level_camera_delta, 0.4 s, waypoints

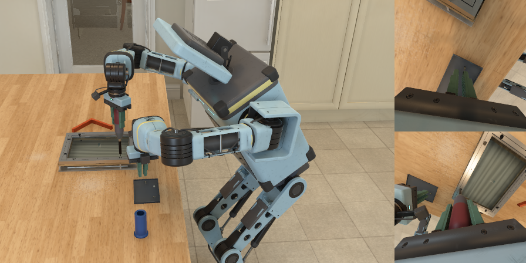R -276 837 1576, 0 100 -1, -72 1 69, 34. L -174 985 1457, -5 99 11, 94 0 35, 10. Base. Camera 1043, 2 48 88, 100 -4 0

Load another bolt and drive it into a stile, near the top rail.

R501506500501500501490 L515522498488500495501 B500500500
